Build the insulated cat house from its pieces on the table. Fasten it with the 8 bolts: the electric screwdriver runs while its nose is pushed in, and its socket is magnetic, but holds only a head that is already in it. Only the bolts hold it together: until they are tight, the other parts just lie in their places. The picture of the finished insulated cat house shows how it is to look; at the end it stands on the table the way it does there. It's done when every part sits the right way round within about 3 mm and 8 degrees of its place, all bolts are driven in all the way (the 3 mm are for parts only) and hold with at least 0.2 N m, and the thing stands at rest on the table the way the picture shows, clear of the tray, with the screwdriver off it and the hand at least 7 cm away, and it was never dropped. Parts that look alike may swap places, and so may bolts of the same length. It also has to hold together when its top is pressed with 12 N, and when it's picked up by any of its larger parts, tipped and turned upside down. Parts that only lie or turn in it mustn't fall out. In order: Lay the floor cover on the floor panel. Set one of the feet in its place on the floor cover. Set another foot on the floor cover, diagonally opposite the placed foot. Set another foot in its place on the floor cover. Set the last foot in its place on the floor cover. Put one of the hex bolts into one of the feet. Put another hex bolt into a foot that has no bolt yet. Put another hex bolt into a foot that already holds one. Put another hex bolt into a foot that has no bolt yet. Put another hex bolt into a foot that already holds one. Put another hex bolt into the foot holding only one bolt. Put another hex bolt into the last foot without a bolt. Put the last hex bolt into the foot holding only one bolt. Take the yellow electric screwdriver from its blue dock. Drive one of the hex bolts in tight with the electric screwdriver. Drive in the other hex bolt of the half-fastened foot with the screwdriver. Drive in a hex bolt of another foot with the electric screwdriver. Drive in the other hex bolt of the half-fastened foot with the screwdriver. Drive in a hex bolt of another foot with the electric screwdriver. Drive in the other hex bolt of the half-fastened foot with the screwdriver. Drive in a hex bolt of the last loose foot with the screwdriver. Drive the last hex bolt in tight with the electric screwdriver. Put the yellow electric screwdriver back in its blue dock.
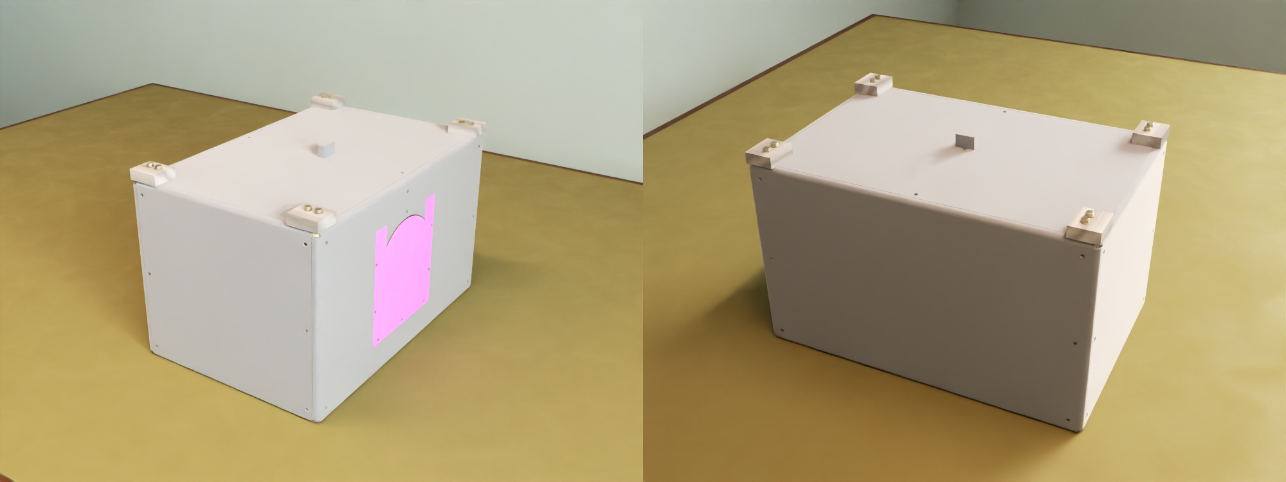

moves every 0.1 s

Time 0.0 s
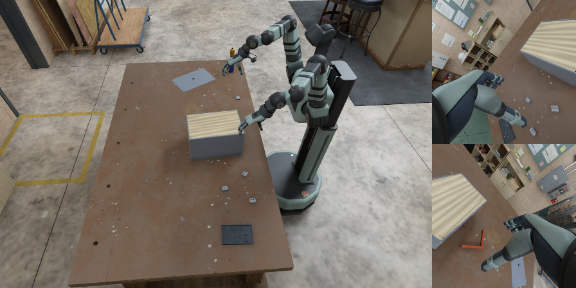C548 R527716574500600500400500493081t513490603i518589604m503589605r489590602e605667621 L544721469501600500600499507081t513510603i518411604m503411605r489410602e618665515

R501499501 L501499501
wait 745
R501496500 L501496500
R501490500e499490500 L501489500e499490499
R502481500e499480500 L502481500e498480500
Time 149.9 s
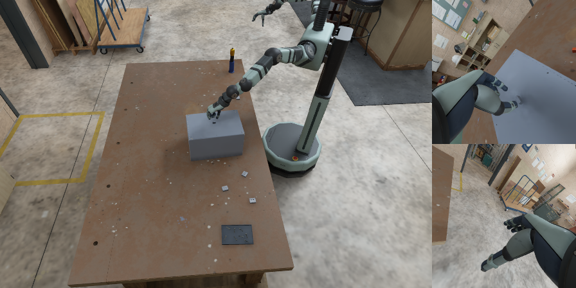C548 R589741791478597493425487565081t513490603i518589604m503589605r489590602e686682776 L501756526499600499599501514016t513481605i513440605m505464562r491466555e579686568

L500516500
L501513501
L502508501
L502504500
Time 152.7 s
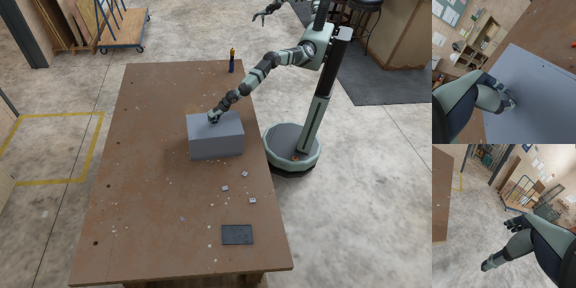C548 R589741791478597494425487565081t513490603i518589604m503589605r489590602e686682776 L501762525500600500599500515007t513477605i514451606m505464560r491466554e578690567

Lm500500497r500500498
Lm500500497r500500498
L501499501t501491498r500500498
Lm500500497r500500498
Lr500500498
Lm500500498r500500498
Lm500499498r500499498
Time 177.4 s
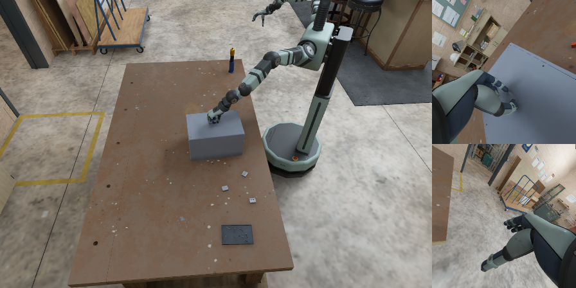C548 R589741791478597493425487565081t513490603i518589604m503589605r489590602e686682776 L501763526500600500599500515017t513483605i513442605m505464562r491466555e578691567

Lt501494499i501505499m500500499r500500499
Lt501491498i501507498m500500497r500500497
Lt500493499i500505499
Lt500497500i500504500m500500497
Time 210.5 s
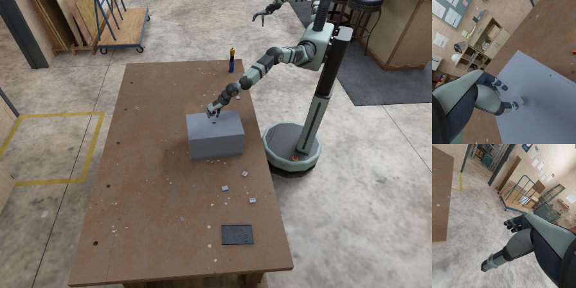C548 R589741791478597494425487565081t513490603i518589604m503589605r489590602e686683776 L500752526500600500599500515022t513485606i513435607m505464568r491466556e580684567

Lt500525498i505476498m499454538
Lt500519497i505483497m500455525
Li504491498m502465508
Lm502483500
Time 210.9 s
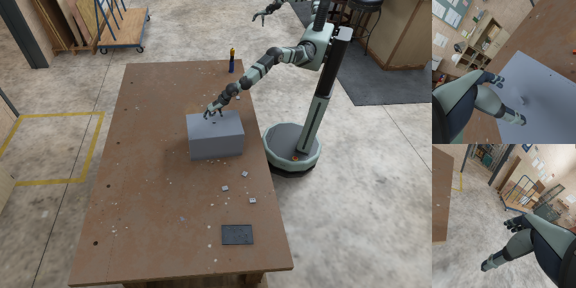C548 R589741791478597494425487565081t513490603i518589604m503589605r489590602e686683776 L500752526500600500599500515081t512509604i518411604m504418606r491466556e580684567

hold
hold
hold
Lt500497501i500501500m500501500
L502497502501501500500i500504501m500504500
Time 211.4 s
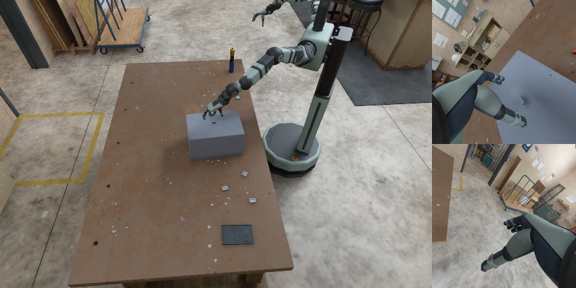C548 R589741791478597494425487565081t513490603i518589604m503589605r489590602e686683776 L500752526500600500599500515081t512509603i519412604m506411605r491466556e580684567

L503495504501503500500t500491502i500502501m500503500r500500499
L505494509502506499500t501479502i500507502m500508500r500500498
L507494516502509499500t501469501i500512503m500513501r500500497
L509495524503512499500t501469498i500515503m499515500
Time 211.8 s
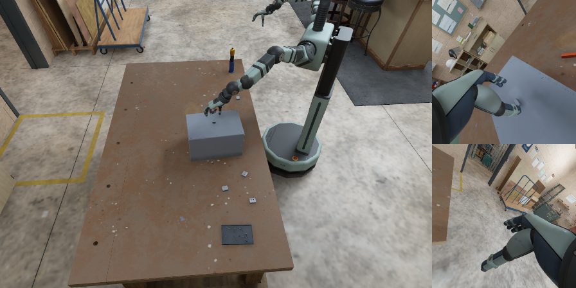C548 R589741791478597494425487565081t513490603i518589604m503589605r489590602e686683776 L502750530501600503600499505052t513486606i519421607m506421606r491466553e581683567

L510497531504515499500t502468492i499518500m499517498r500500498
L512503538504517498500t499513499i500505498m500504499r500500502
L513508543503518498500t499517501i501500498m500503500
L513510547503519499500t499523503i501495499m500497501
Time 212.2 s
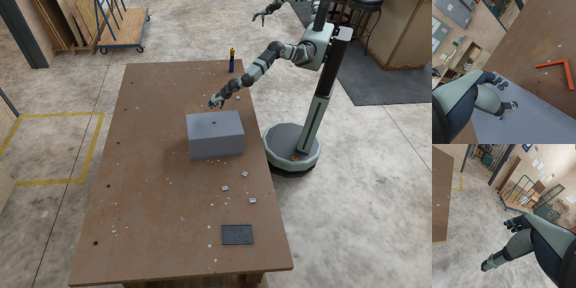C548 R589741791478597494425487565081t513490603i518589604m503589605r489590602e686683776 L506751544504600506599497483039t513482604i519431606m505430605r491466554e582678570

L512509547503518499500t500514500i501495499m500495500
L514511546503518499500i500496499
L516514546503518499500t500501500i500501500m501500500
L518516546503518500500t500499500i500502500m500502500
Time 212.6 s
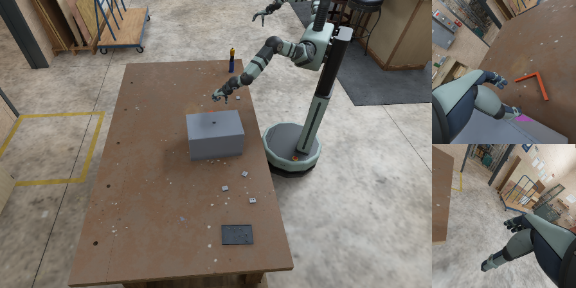C548 R589742791478597494425487565081t513490603i518589604m503589605r489590602e686683776 L511756564508599509591497458055t513494604i520427605m505426605r491466555e579674576

L519516546502518500500i500501500m500501500
L518516547501518500500t500497500i500502500m500503500
L517516548501518501500t500495500
L518517548501517501500t500487499i499506500m500507499r500500498
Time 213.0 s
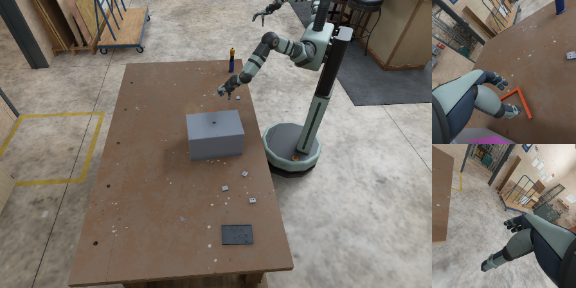C548 R589742791478597494425487565081t513490603i518589604m503589605r489590602e686683776 L519764586509599508575499433047t513490605i520430606m505430605r491466555e576673584

L519518547501517501500t501478496i499511499m500511498
L521519546501517501500t500503500i500500499m500499500r500500501
L521521544500517501500i501497500m500496501
L522522544500517502500
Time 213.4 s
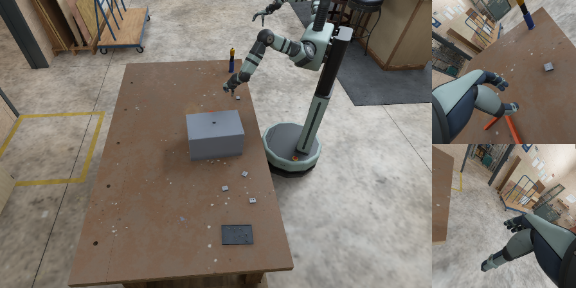C548 R589742791478597493425487565081t513490603i518589604m503589605r489590602e686683776 L528773605509599506556500417042t513487604i520432605m505432605r491466555e571674594

L523523545500517502500
L522522544499517503500i500499500
L519520543499517503500
L519522541499518503500
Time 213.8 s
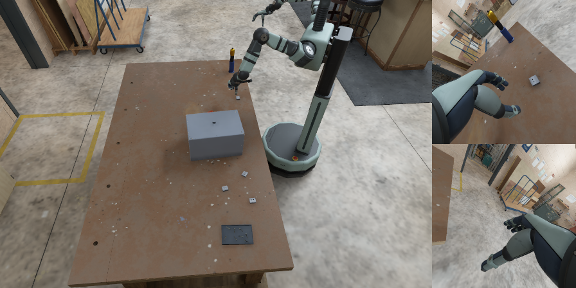C548 R589742791478597493425487565081t513490603i518589604m503589605r489590602e686683776 L535781622507600504537501407047t513491605i520431605m505431605r491466556e567678606

L521525538499518504500
L520526533499516504500
L517525527499514503500
L511521519499511503500
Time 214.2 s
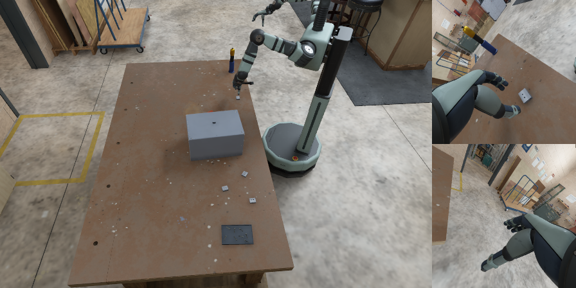C548 R589742791478597493425487565081t513490603i518589604m503589605r489590602e686683776 L543793637502600500512500401047t513491605i520431605m505431605r491466556e564685617

L507515511499507502500
L504509505500504501500
hold
hold
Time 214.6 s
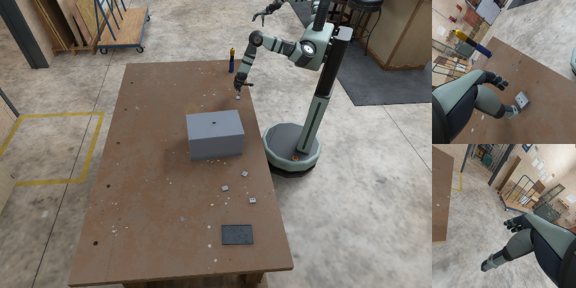C548 R589742791478597493425487565081t513490603i518589604m503589605r489590602e686683776 L544797639501600500506500400047t513491605i520431605m505431605r491466556e564688620

hold
hold
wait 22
L501503499
L501507500
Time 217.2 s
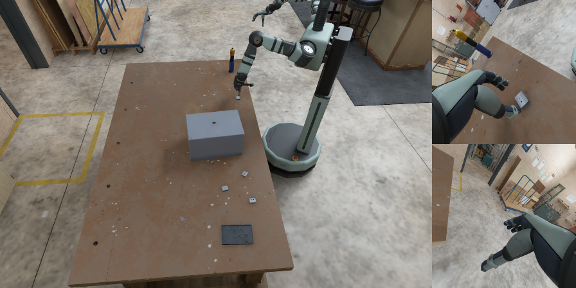C548 R589742791478597493425487565081t513490603i518589604m503589605r489590602e686683776 L544797639501600500507500400047t513491605i520431605m505431605r491466556e563689620

L501512500
L501516500500499501500
L500518499
L500518499
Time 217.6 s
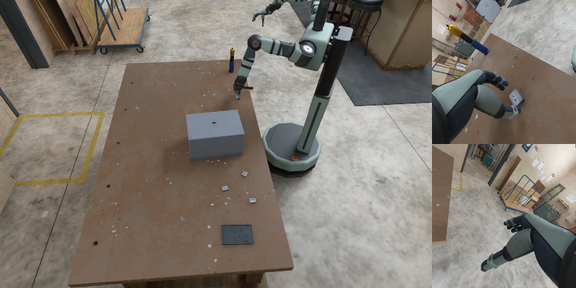C548 R589742791478597493425487565081t513490603i518589604m503589605r489590602e686683776 L544804639500600500508500400047t513491605i520431605m505431605r491466556e562694620

L501515500
L501512501
L501508500
L501504499
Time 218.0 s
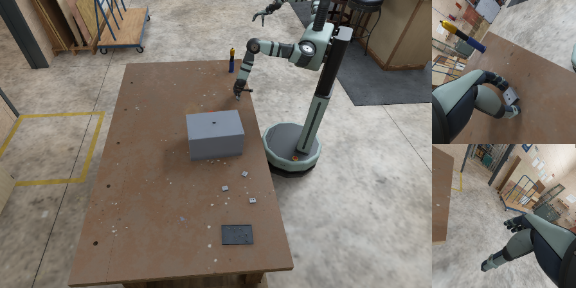C548 R589742791478597493425487565081t513490603i518589604m503589605r489590602e686683776 L544809639500600500507500400047t513491605i520431605m505431605r491466556e561699619

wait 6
Lt500499500i500501500m500501500
Lt500495500i500505500m500504500
Lm500505500
Lt500495500i500505500m500505500
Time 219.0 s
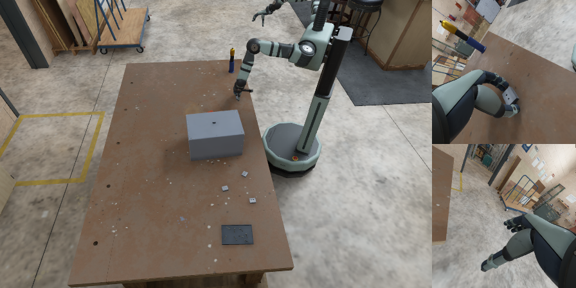C548 R589742791478597493425487565081t513490603i518589604m503589605r489590602e686683776 L544809639500600500507500400041t513488605i520434605m505434605r491466556e561699619

Lt500496500i500505500m500505500
Lt500496500i500505500m500505500
Lt500496500i500505500m500505500
Lt500496500i500505500m500505500
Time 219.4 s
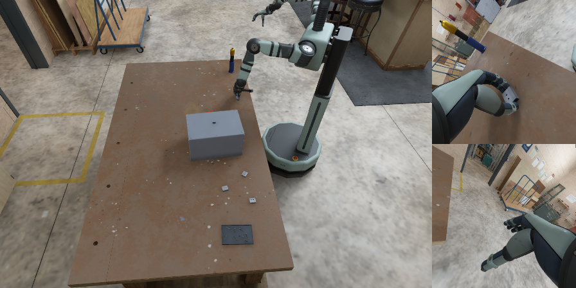C548 R589742791478597493425487565081t513490603i518589604m503589605r489590602e686683776 L544809639500600500507500400031t513483605i520440605m505439605r491466556e561699619

Lt500496500i500505500m500505500
Lt499500500i500501500m500505500
Lt500497499i500502499m500501499
L500501499t500491498i499503499m500502499r500500498
Lt501486497i499505499m500503498
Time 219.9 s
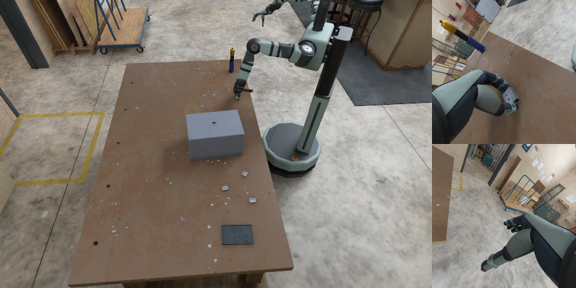C548 R589742791478597493425487565081t513490603i518589604m503589605r489590602e686683776 L544809639500600500507500400028t513483605i520442605m505442605r491466555e561699619

Lm500504499r500500497
Li499506499m500505499
Lr500500498
L501500500t501490498r500500498
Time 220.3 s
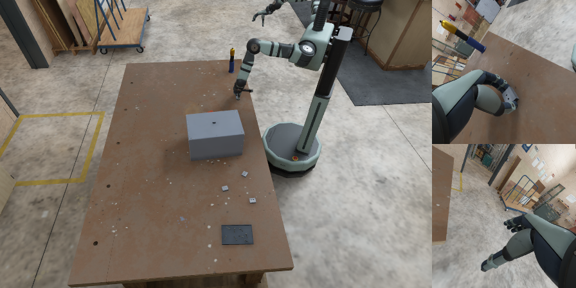C548 R589742791478597493425487565081t513490603i518589604m503589605r489590602e686683776 L544809639500600500507500400027t513481604i520442605m505442605r491466553e561699619

L501499500t501491498i500505499m500504499r500500498
L501496500i500504499r500500498
L500491500t501492499m500503499r500499498
L501488500r500499498
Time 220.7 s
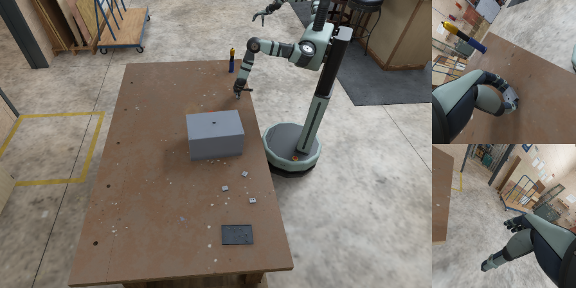C548 R589742791478597493425487565081t513490603i518589604m503589605r489590602e686683776 L544807640500600500507500400027t513482604i520442605m506442605r491466550e561698619

L501488500i499504499
L501492500t501492499r500499499
L501496500t501493499
hold
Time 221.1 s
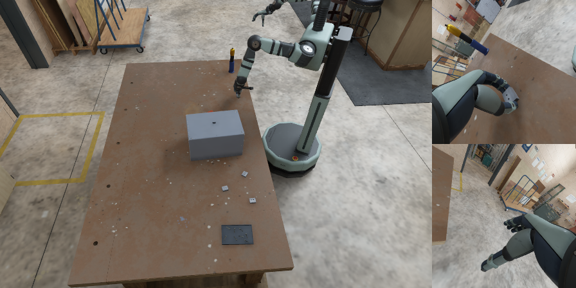C548 R589742791478597493425487565081t513490603i518589604m503589605r489590602e686683776 L544804640500600500507500400027t513482605i520442605m506442605r491464548e562695620

hold
Li500503500
hold
hold
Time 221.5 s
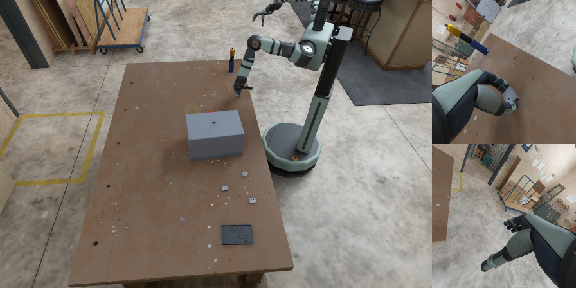C548 R589742791478597493425487565081t513490603i518589604m503589605r489590602e686683776 L544804640500600500507500400027t513482605i520442606m506442605r491464548e562695620

hold
hold
hold
Lt500493499
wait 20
Li500504499
hold
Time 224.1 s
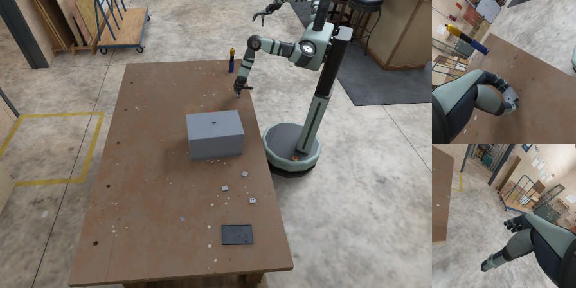C548 R589742791478597493425487565081t513490603i518589604m503589605r489590602e686683776 L544804640500600500507500400027t513482605i520442606m506442605r491464548e562695620

hold
Li499503499
hold
hold
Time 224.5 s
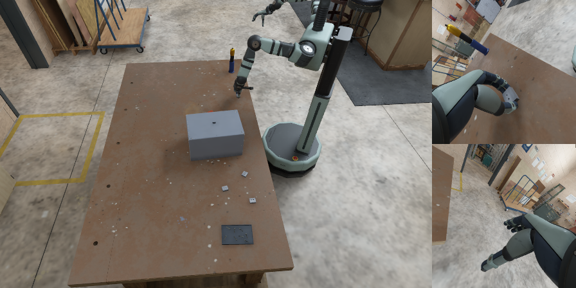C548 R589742791478597493425487565081t513490603i518589604m503589605r489590602e686683776 L544804640500600500507500400027t513482605i520442605m506442605r491464548e562695620

hold
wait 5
L501497498
L502492497m499503499
L503485494499500500500
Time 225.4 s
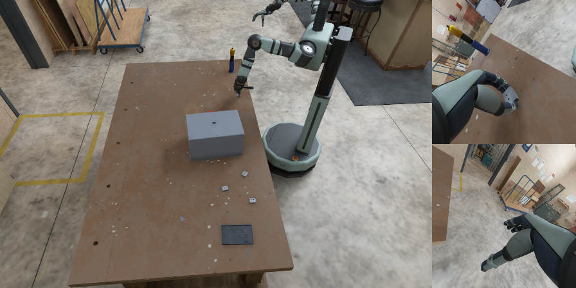C548 R589742791478597493425487565081t513490603i518589604m503589605r489590602e686683776 L545802639500600500508500400027t513482605i520442605m505442605r491464548e562694620

L504475488499501500500
L504467481499501501500m500502499
L504461474499501501500
L503461468499501501500e510470490
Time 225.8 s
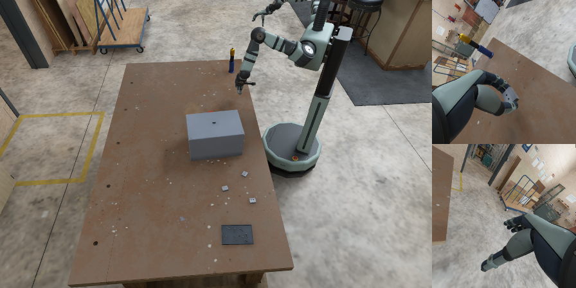C548 R589742791478597493425487565081t513490603i518589604m503589605r489590602e686683776 L546788631498600498506498400027t513482605i520442605m505442605r491464548e565682617

L502463462499501500500
L501466459499501500500
L498466456499501500500
L497468456
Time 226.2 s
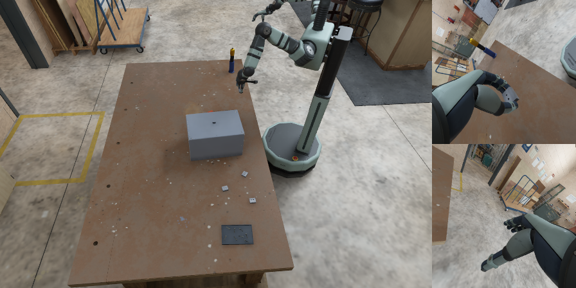C548 R589742791478597493425487565081t513490603i518589604m503589605r489590602e686682776 L545774614498600497505497400027t513482605i520442605m505442605r491464548e570672610

L496470455499500500500
L496472454
L496475454500499500500
L496478452
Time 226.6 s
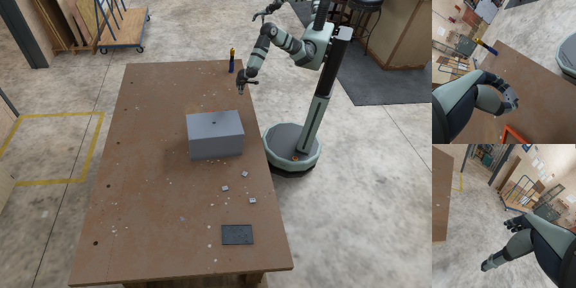C548 R589742791478597493425487565081t513490603i518589604m503589605r489590602e686682776 L543762595498600497506497400027t513482605i520442605m505442605r491464548e575667598

L494480451500498500500e514498460
L492480451
L492481452500498500500
L492485452500497499500
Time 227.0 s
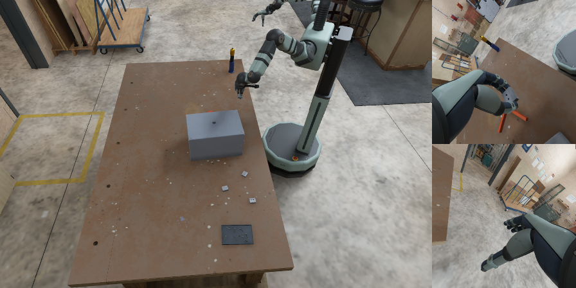C548 R589741791478597493425487565081t513490603i518589604m503589605r489590602e686682776 L541755577498600496508497400027t513482605i520442605m505442605r491464548e581667581

L490488451501497499500
L489492453501497499500
L489497459501497500500
L490500467501497500500
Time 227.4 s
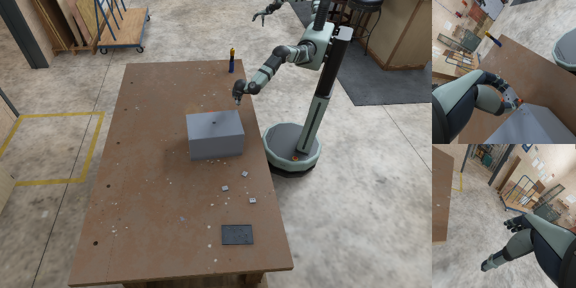C548 R589741791478597493425487565081t513490603i518589604m503589605r489590602e686682776 L535752556500600498513498401027t513482605i520442605m505442605r491464548e587679562

L492501477
L495501487500499500500
L499500495
hold
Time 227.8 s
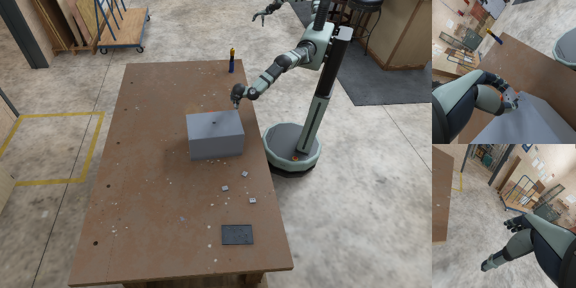C548 R588741791478597493425487565081t513490603i518589604m503589605r489590602e686682776 L533753551500600499514499401027t513482605i520442605m505442605r491464548e590689555

hold
hold
hold
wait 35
Lt500493498
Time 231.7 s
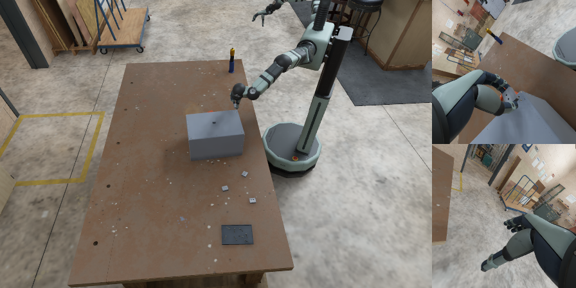C548 R589741791478597494425487565081t513490603i518589604m503589605r489590602e686682776 L533753551500600499514499401027t513482605i520442605m505442605r491464548e590688555

hold
hold
hold
hold
hold
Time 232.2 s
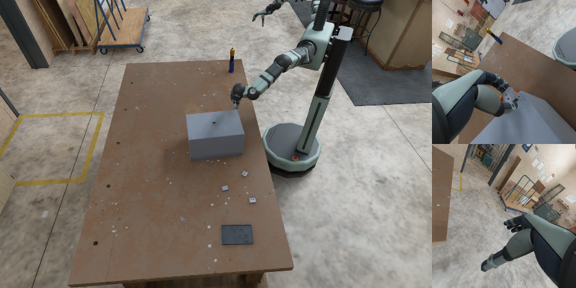C548 R589741791478597494425487565081t513490603i518589604m503589605r489590602e686682776 L533753551500600499514499401027t513481604i520442605m505441605r491464548e590688555

L501502501500499500500
L501505501
L502508501
L502511502500500499500
